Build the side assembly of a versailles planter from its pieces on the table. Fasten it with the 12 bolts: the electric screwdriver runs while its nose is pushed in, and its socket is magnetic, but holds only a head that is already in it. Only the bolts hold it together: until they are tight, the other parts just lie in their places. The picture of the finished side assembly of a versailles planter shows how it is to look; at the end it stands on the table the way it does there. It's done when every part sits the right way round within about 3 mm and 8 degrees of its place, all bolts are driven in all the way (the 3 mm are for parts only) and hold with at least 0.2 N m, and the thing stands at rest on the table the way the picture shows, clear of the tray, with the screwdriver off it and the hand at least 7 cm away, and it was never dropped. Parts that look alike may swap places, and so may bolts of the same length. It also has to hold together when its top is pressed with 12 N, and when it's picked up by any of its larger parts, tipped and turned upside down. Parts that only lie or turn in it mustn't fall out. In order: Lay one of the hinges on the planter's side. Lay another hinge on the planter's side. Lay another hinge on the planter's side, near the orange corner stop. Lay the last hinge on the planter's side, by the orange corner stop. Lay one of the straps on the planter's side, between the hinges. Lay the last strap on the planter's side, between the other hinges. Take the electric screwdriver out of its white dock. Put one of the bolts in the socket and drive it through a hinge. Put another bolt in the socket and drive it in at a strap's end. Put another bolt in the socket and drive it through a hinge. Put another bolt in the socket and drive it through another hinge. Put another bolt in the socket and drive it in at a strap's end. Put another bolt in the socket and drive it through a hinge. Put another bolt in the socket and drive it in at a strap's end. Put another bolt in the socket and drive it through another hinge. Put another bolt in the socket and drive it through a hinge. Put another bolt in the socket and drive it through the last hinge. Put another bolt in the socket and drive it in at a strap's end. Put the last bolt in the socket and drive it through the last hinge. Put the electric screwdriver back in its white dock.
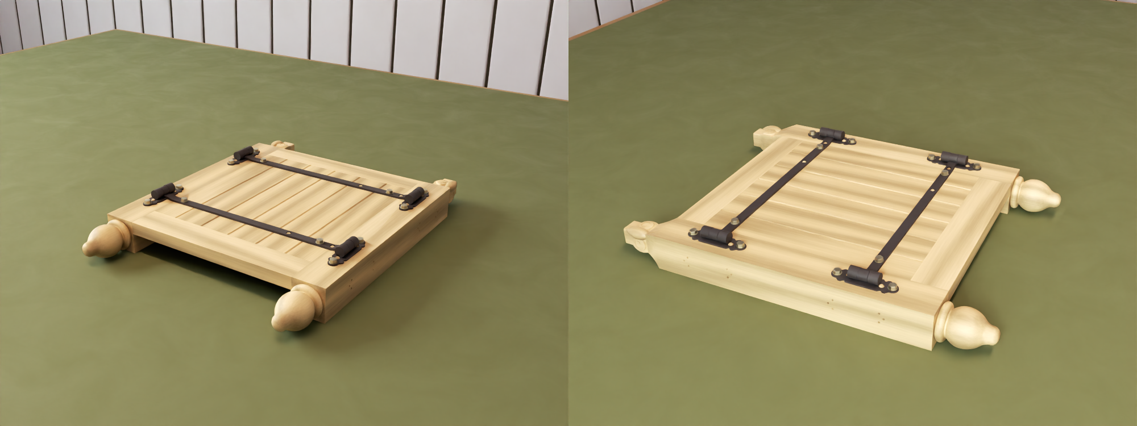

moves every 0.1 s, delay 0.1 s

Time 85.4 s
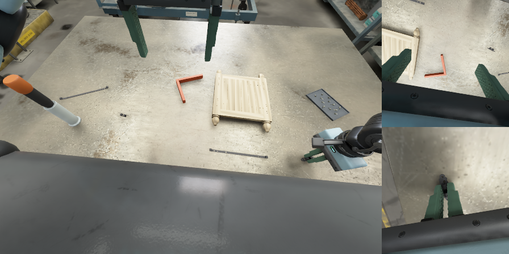C563 R606620277500600500484500599009e646545214 L495542307500600500400500509110e426522304 E505563

R499475500499501500500
R498473505499504500500
R497475512500508500500
R494481522500514500500
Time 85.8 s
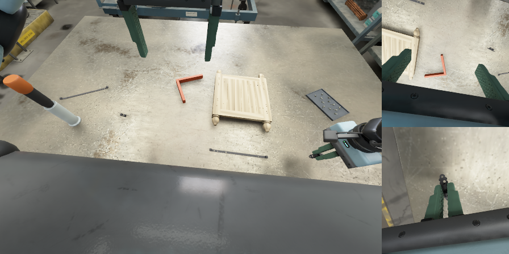C562 R601609284501600500484500599009e643542221 L488542310500600500400500506110e419522306 E505563

R491489531500520500500
R488496540500526500500
R486500544500529500500e487522545
R486502546500530499500
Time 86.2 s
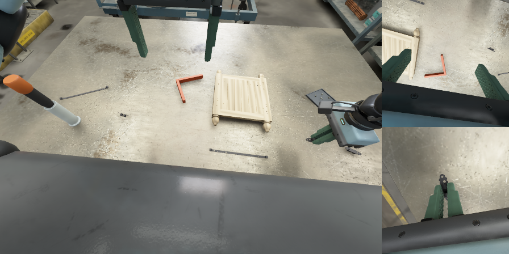C563 R602604290500600500517500599009e644550226 L495542307500600500400500509110e426522304 E505563

R485502546500530499500
R484501545501530499500
R485500544501530499500
R485501544501530500500
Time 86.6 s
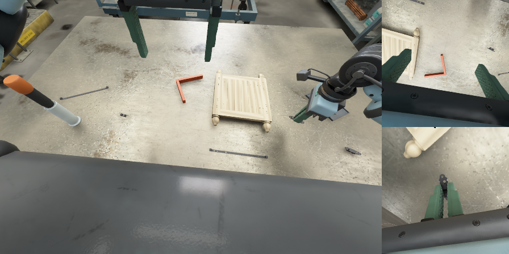C563 R596604310501600499559500581009e635558246 L495542307500600500400500509110e426522304 E505563

R485501544501530500500
R486501543501530499500
R487501543500530499500
R487501544501530500500
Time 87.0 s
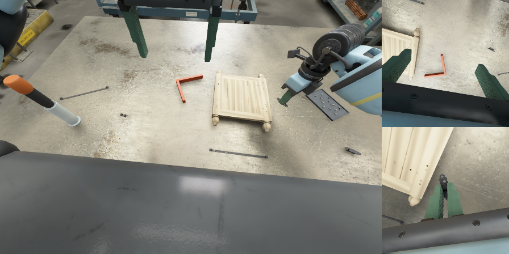C563 R589605330501600499589500546009e623562263 L495542307500600500400500509110e426522304 E505563

R488502544501529500500
R489503542501527499500
R491504536501523499500
R494505526501517499500
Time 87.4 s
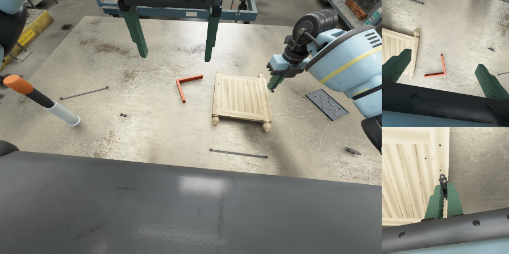C563 R583605349500600498600500504009e607561277 L495542307500600500400500509110e426522304 E505563

R497506517501511499500
R499506508501505500500
R501504503
R501502501
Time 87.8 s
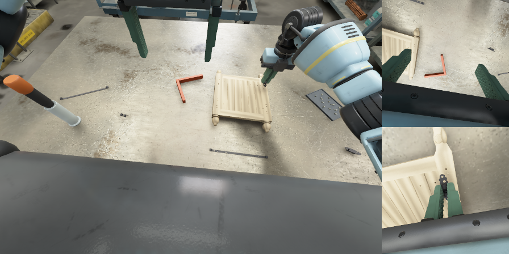C563 R577608359501600499599499485009e595560285 L491543309500600500400500509110e422523306 E505563

hold
hold
hold
hold
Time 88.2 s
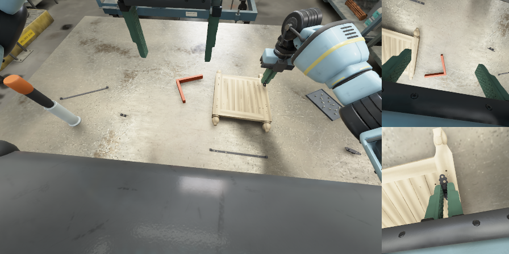C563 R581608357500600499599499485009e599559283 L495542307500600500400500509110e426522304 E505563

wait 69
R502503500500501500500
R503506500500501499500
R504509500
R503510501
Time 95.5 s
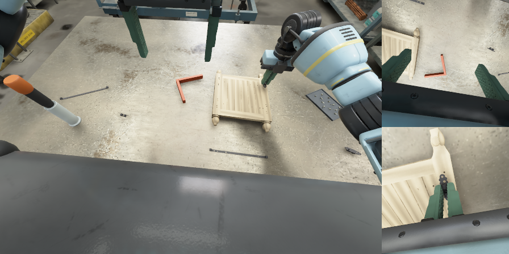C562 R574610363501600499599499488009e593559289 L488542310500600500400500506110e419522306 E505563

R502508501
R500505501
R500503500
R500502500
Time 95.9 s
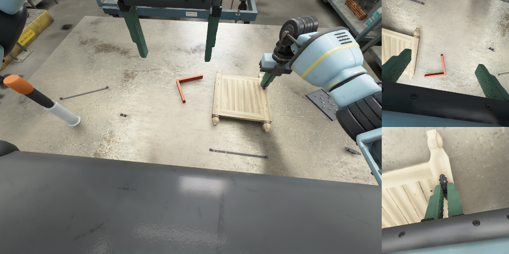C563 R583613357501600499599499485009e598561283 L495542307500600500400500509110e425522304 E505563

hold
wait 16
R500500501500500500514
R500500500500500500511
hold
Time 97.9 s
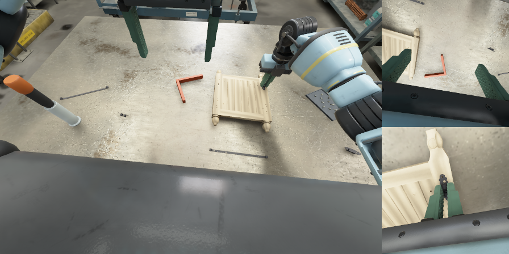C562 R575613363502600499599498488009e592561289 L488542310500600500400500506110e419522306 E505563

hold
hold
hold
hold
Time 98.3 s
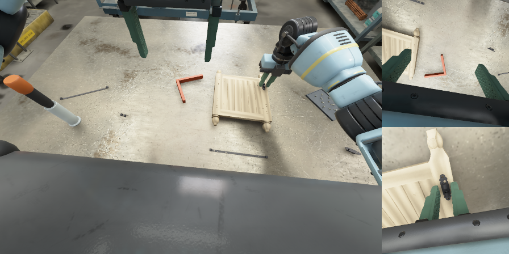C563 R583613357501600499599498485020e598561283 L495542307500600500400500509110e426522304 E505563

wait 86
R500498500
R500493500500500500504
R502487498501501500500
R504483495500501500505
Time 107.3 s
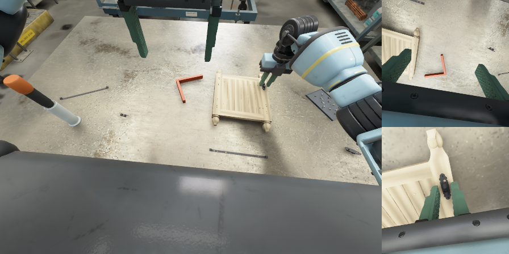C563 R583612357501600499599498485024e598560283 L495542307500600500400500509110e425522304 E505563

R510484489500502500500
R516486481500503500506
R523492472500504500500
R528498467500505500505
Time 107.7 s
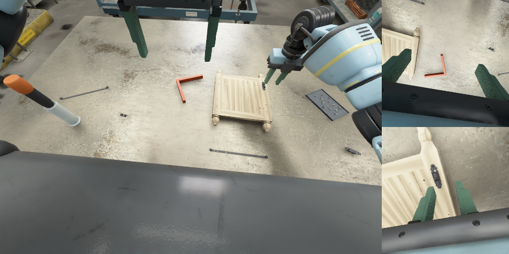C563 R584606354502600500598498481035e603560281 L491543309500600500400500509110e422523306 E505563

R532502465499506501500
R533504464499506501505
R532504465500505500500
R533504465500505500505
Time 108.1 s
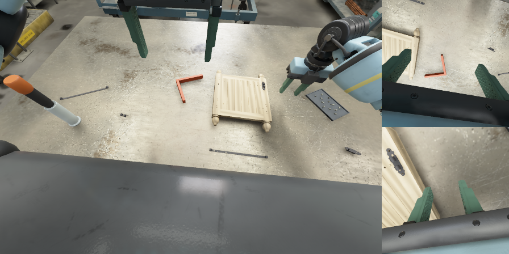C562 R593605344501600500597499476045e617562272 L488542310500600500400500506110e419522306 E505563

R533503465499506501500
R533503464499506501505
R534503464500505500500
R534503465500505500505
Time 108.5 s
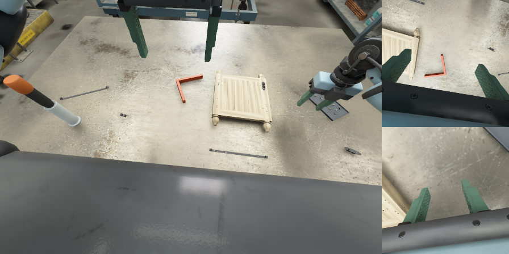C562 R608607328501600499595499468055e629561255 L488542310500600500400500506110e419522306 E505563

R533502466500506500500
R533502464500506500505
R533501463500505501500
R533500462500505501500
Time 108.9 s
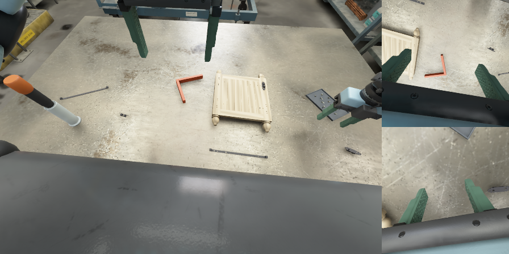C563 R629608305501600500590499457065e642555230 L495542307500600500400500509110e425522304 E505563

R531501463499506500500
R528502468499505500500
R523503475500504500500
R517505481500503500504
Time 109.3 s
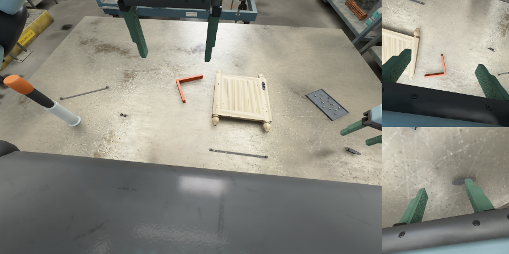C562 R637608298501600499588499453065e642543222 L488542310500600500400500506110e419522306 E505563

R510505488500502501500
R505504494
R501502497500500500497
R500501499
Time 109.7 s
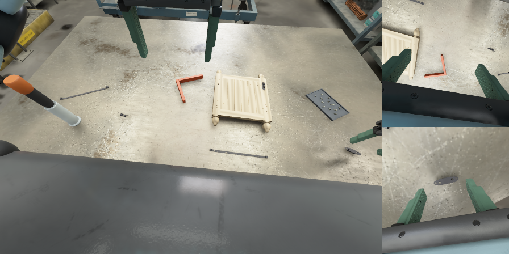C562 R642610292500600500587500450069e643538217 L488542310500600500400500506110e419522306 E505563

hold
hold
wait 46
R500502500
R500507500
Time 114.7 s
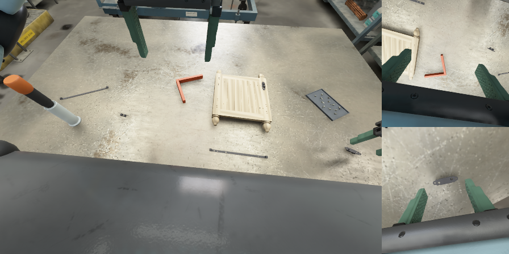C562 R642610292500600500587500450066e643538217 L488542310500600500400500506110e419522306 E505563

R499513500500501500500
R499517500
R499518500
R499514499
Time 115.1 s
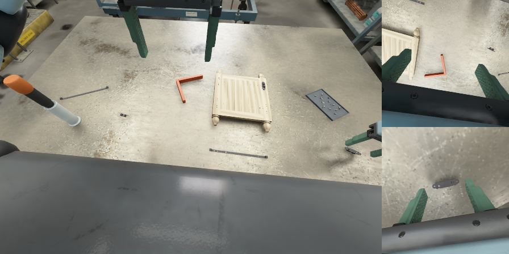C562 R642615291500600499586500449066e643540218 L488542310500600500400500506110e419522306 E505563

R499510499
R499507499
R500504499
hold
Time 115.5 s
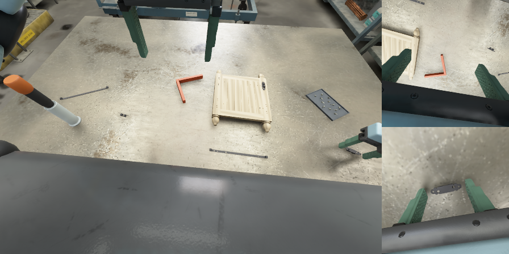C562 R642620291500600500586500450066e643541218 L488542310500600500400500506110e419522306 E505563

hold
R500500500500501500497
hold
R500500500500500500497
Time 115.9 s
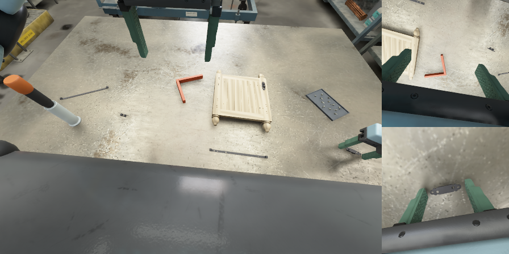C562 R642621291500600500586500449063e643541218 L488542310500600500400500506110e419522306 E505563

hold
R500500500500500500497
hold
R500500500500500500497
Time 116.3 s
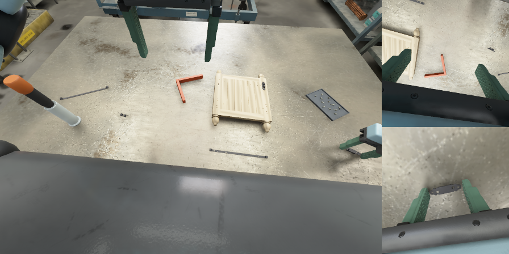C562 R642621291500600500586500449057e643541218 L488542310500600500400500506110e419522306 E505563

hold
R500500500500500500497
hold
R500500500500500500497
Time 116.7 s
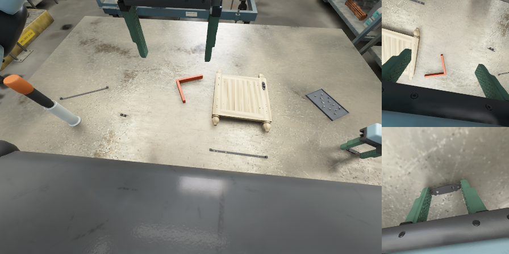C562 R642621291500600500586500449051e643541218 L488542310500600500400500506110e419522306 E505563

hold
R500500500500500500497
R500500500500500500497
R500500500500500500497
hold
R500500500500500500497
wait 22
R500499500
R500495501
R500490501
R499482501
R498476501
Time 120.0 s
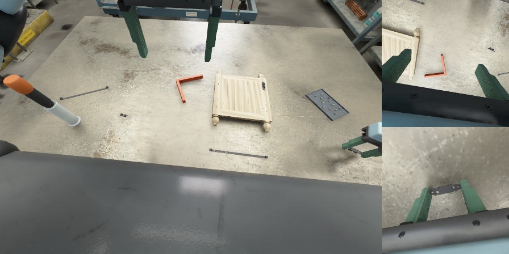C563 R647619283500600500584500446051e646541210 L495542307500600500400500509110e425522304 E505563

R499472500
R500473500
R501479501
R501487501
